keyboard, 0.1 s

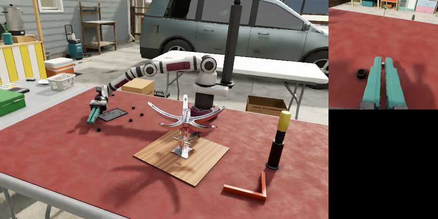R -337 514 1007, -11 30 -95, -99 3 12, 6. Camera 557, 1 40 92, 100 -3 0

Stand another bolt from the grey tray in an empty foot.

> f1 w1 x6
